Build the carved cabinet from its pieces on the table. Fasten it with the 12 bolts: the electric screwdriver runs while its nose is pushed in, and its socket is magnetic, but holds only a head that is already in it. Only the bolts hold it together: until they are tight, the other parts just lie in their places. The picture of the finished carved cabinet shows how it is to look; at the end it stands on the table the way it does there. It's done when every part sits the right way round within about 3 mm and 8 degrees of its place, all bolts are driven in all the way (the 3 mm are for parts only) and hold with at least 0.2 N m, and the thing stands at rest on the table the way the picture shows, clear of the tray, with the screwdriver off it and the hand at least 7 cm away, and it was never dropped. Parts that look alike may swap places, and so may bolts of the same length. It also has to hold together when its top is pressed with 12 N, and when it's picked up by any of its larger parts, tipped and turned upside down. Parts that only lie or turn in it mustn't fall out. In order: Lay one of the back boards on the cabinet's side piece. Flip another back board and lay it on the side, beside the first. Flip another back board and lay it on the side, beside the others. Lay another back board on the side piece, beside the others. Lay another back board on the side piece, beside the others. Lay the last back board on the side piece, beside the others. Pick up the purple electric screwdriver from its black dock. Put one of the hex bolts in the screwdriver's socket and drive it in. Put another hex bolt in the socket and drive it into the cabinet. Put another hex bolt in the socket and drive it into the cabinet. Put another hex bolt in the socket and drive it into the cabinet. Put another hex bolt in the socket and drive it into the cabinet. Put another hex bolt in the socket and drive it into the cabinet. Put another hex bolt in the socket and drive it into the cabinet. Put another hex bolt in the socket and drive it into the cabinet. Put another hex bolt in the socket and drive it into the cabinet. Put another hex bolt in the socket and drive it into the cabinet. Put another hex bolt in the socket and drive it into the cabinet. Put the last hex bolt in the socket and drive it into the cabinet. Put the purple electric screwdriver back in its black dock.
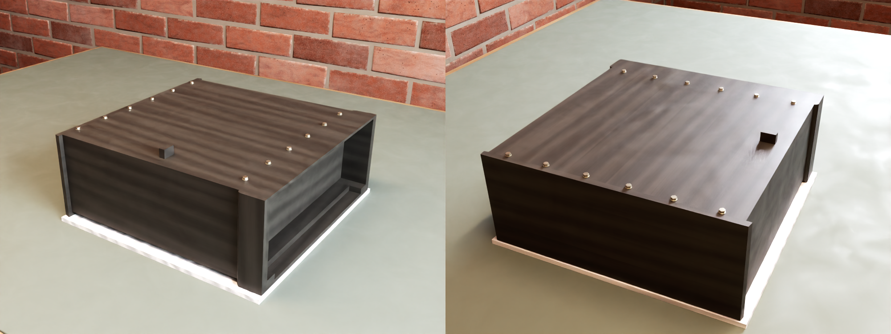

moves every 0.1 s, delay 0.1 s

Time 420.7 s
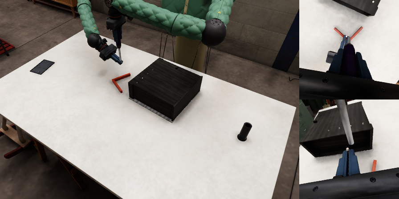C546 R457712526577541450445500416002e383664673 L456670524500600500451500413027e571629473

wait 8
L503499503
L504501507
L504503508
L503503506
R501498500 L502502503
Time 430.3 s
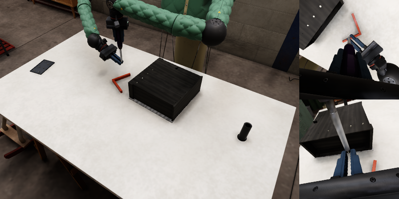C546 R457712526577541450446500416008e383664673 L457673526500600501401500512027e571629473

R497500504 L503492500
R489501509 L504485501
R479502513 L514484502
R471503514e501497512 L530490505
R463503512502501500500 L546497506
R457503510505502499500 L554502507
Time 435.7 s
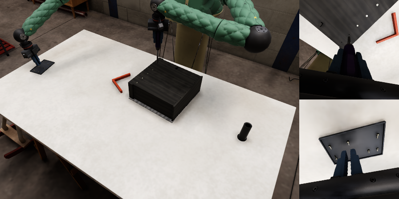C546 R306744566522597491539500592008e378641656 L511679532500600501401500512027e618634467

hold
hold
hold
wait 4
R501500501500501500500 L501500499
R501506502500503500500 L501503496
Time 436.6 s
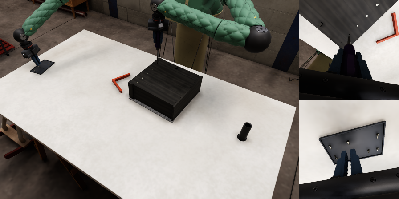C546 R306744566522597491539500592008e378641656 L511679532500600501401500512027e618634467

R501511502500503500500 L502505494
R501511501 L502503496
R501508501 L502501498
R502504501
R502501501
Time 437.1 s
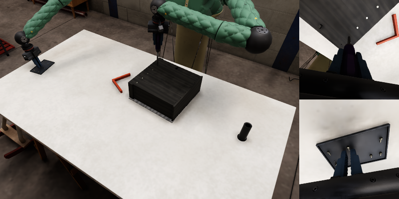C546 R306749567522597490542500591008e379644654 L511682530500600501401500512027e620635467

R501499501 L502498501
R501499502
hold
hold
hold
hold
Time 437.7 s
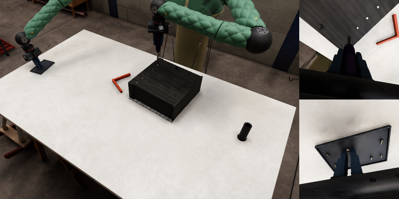C546 R306750567522597490542500591008e379645654 L512682530500600501401500512027e620635467

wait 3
R502499501500501501492
L501500500
R502499501500500500500 L501502500
L501502501
hold
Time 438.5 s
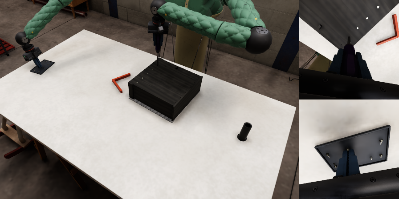C546 R306750567522597489543500590002e379645654 L512683530500600501401500512027e620636467

L501499501
hold
hold
L502498501500500501500
hold
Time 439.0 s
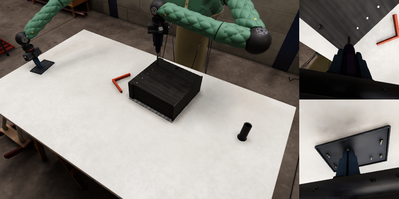C546 R306750567522597490543500590002e379645654 L511683530500600501401500512027e620636467

R502499501
L501498500
hold
hold
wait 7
R505495499 L501499500
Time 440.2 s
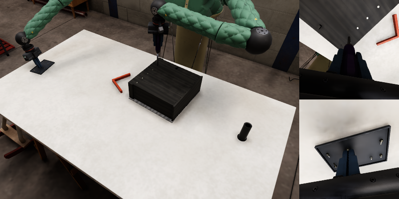C546 R306750567522597489543500590002e379645654 L512683530500600501401500512027e620636467

R512488497 L501501500
R521480494499497500500 L501502500
R530476492496491499500 L502503500
R537478491493485498500 L502504500
R542480490491480497500 L501505500
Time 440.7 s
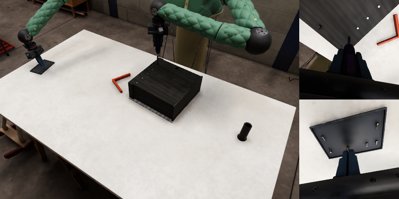C546 R315744564523597488535503593002e378640661 L512684530500600501401500512027e620636467

R546483490489476497500 L501505501
R548486489487474497500 L501505501
R548488489486474497500e500502509
R547489489486474497500 L501504500
R547489487485474498500
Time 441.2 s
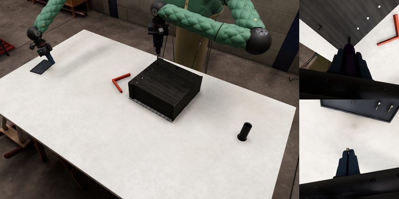C546 R338737559533592480494523597002e378638672 L512685530500600500401500512027e620637467

R547489486484475499500
R546489486484475499500
R547488487483476499500
R547488486482476500500 L501504500
R544489487482477501500
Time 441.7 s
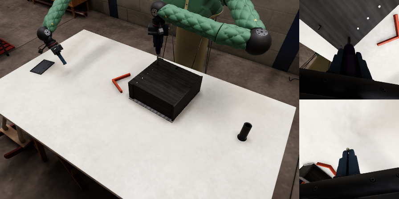C546 R361732552545585472455548576002e378640678 L512685530500600501401500512027e620638467

R544489487482477501500e501507497
R545489489481478501500
R548488490480478501500 L501504501
R548489491480479502500
R548489490479479503500
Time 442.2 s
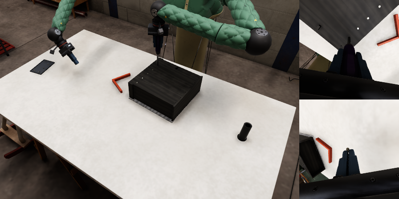C546 R384727545555576465431564533002e379642682 L512685530500600501401500512027e620638467

R547489489479480503500
R549489488478480503500e501511494 L501504500
R549489488478481503500 Le499501500
R548487488478482504500
R547487489477482504500
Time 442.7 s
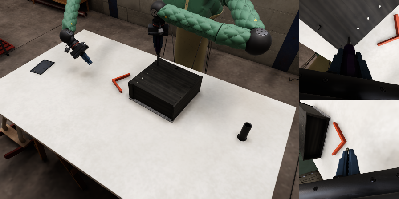C546 R408722539563566459424562482002e380646683 L512685530500600501401500512027e620637467

R545488490476483504500
R545489489476484504500 L501504501
R545490488476485505500
R547490487475485506500 L502504501
R545490487475486506500
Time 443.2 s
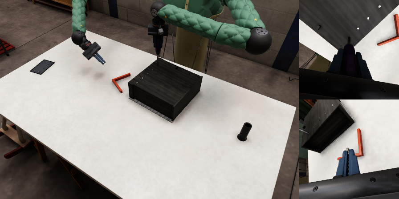C546 R429717534570555454430542442002e381654681 L512685530500600501401500512027e620637467

R543490487476487506500e505521485
R542490488478488505500 L501504500
R539492490482491504500
R533494493487494503500 L501505500
R527495494492497502500
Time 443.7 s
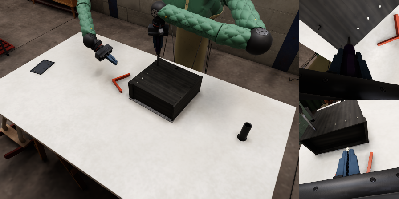C546 R452713527576542451444505418002e384664676 L512686530500600501401500512027e620637467

R518496497496498501500
hold
R502498500500500500500
hold
hold
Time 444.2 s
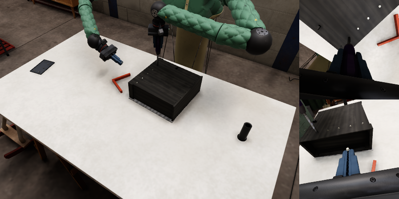C546 R457712526577541450445500416002e384667673 L512686530500600501401500512027e620637467

L502504501
hold
hold
hold
hold
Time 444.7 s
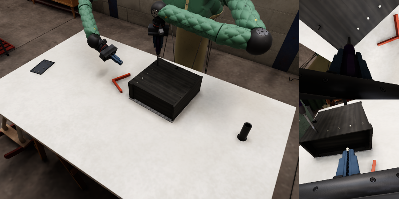C546 R457712526577541450445500416002e384666673 L512686530499600501401499512027e620637467

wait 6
L501503500
L501498500
L500491501
L497484501
L492478500
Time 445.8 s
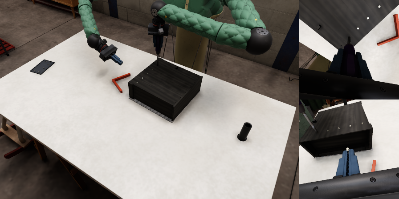C546 R457712526577541450445500416002e384666674 L512685530500600501401500512027e620636467

R502498501 L480474500
L467474500
L456477499
L452481498
L451484497
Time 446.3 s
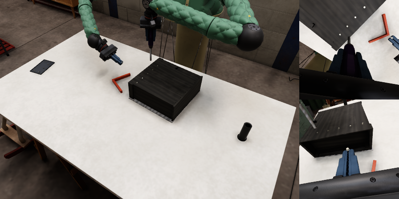C546 R457712526577541450445500416002e384666674 L499674530500600501401500512027e606631466

L451486497e453492506
L450487497
L448489498
L450495500
L457501501
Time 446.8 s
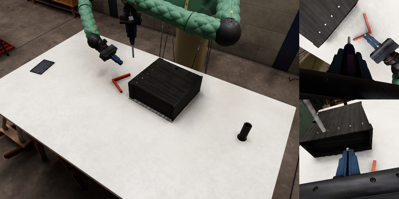C546 R457712526577541450445500416002e384666674 L472668528500600501401500512027e583626470

L470507500
L483510499
L494507499
hold
hold
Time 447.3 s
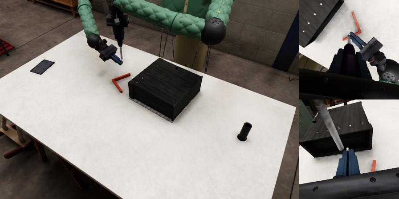C546 R457712526577541450445500416002e384666673 L457671528500600501401500512027e571628473

hold
hold
hold
hold
hold
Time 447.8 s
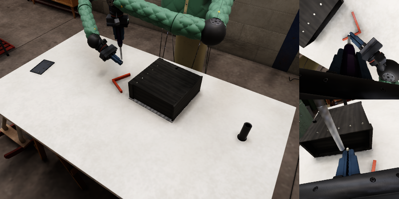C546 R457712526577541450445500416002e384666674 L457671528499600501401499512027e571628473

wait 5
L502498501
hold
hold
hold
hold
L501498499
L501499496
L501501493
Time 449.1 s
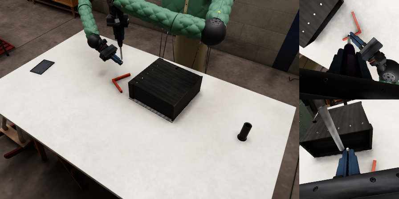C546 R457712526577541450445500416002e384666673 L458671528499600501401499512027e571628473

L502502493
L502502496
L502501498
hold
L502499501
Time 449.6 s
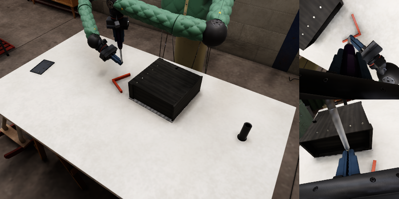C546 R457712526577541450445500416002e384666673 L458673525499600501401499512027e572629473

L503499501
hold
L502499500
L501498501
hold
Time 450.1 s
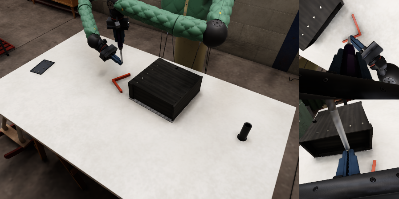C546 R457713526577541450445500416002e384666673 L458674525499600501401499512027e572630473

hold
hold
hold
L502498500500492500500e496500501
L502498500500483500500
L502498500500475500500
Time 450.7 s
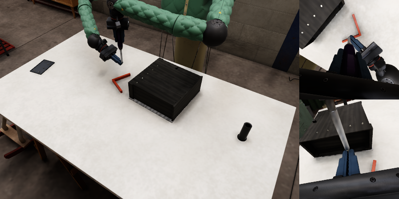C546 R457713526576541450445500416002e384666674 L458674525499600501400499505027e572629473

L501497500500472500500
L501498500500471500500
L501498500499471500500
L502498501499471500500e496502502
L502499501500471500500
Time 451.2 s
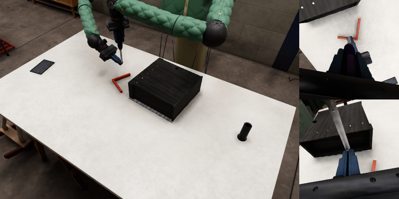C546 R457712526577541450445500416002e384667674 L458673525499600500410499456027e572630473

L502498501500472500500
L503500500500471500500
R501497500 L502497500500472500500e497502501
L501498500500475500500
L501498501500483500500
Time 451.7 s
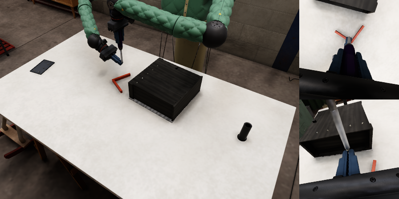C546 R457712526577541450445500416002e384666673 L458673525499600500443500418027e572631473

hold
hold
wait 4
L502497501
L502496502
L501497502
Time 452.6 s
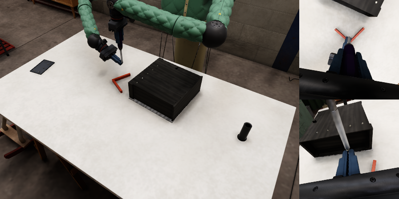C546 R457712526576541450445500416002e384666673 L458673525499600500451500413027e572631473

L501499502
L501500501
hold
hold
hold
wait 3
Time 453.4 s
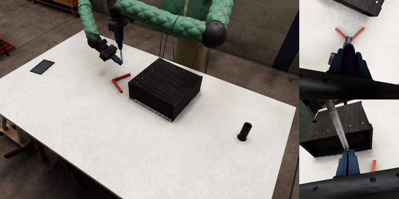C546 R457712526576541450445500416002e384666673 L458673526499600500451500413027e572631473

L502498500500505500500
L502498500500514500500
L502498500500522500500
L501498501500527500500
L501498501500529500500
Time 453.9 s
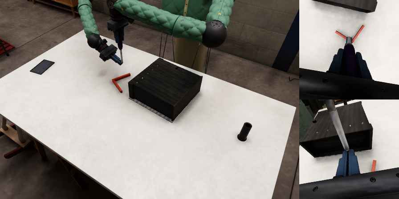C546 R457712526576541450445500416002e384666673 L458673526500600500433500425027e572631473

L501498501500530500500e497499501
L502498501500529501500
L502498500500529501500
L502498500500529500500
L501498500500530500500
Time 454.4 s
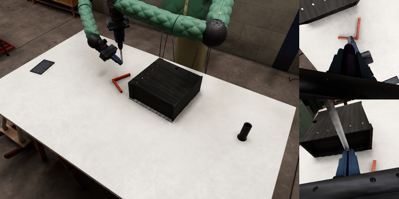C546 R457712526577541450445500416002e385665673 L458673526499600500405499469027e572630473

L500498501500528500500
L501498501500526500500e497499501
L501497500500520500500
L502497500
L502498501500503500500
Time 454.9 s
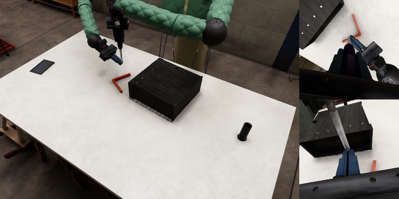C546 R457712526577541450445500416002e385665673 L458673525500600500401500512027e572629473

hold
hold
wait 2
L502498500501497500500
L502498500501488500500
L502498500500479500500
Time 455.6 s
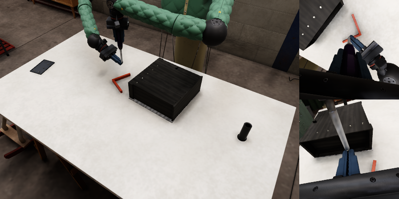C546 R457712526577541450445500416002e385665673 L458673526500600500401500511027e572629473

L502498501500474500500
L502498501500472500500
L502498501500471500500
L502498500500471500500
L502498500500471500500e497502501
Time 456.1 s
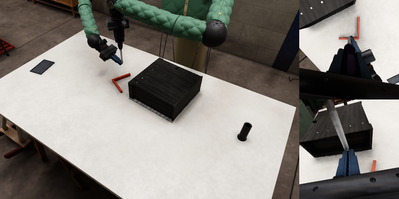C546 R457712526577541450445500416002e385665673 L458673526499600501405500468027e572631473

L502498500500471500500
L502498501499471500500
L502498502500471500500
L502498502500473500500
L502498501500478500500
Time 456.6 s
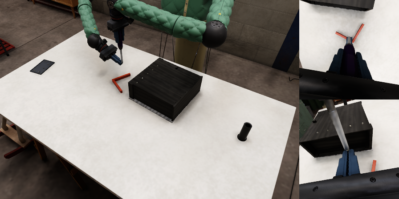C546 R457712526577541450445500416002e385665673 L458673526499600500434500424027e572631473

L502498501500488500500
L502498500500496500500
hold
hold
L501498501
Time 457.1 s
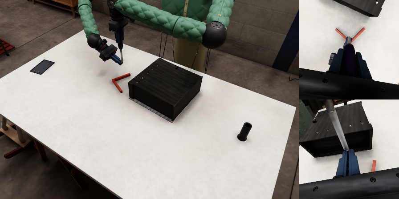C546 R457712526577541450445500416002e385665673 L458673526499600500451500413027e572632473

hold
hold
L501496499
L500492496
L498490494
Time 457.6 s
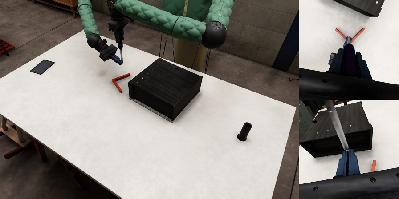C546 R457712526577541450445500416002e385665673 L458673525499600500451500413027e572632473

L497490493
L497493495
L499496498
hold
hold
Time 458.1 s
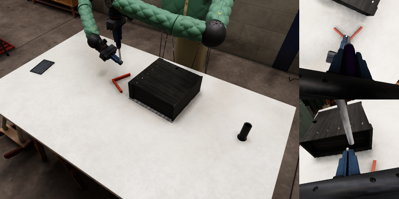C546 R457712526577541450445500416002e385665673 L456670523499600500451500413027e571630473

hold
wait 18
L504499504
L505501507
L505503507
L504503504
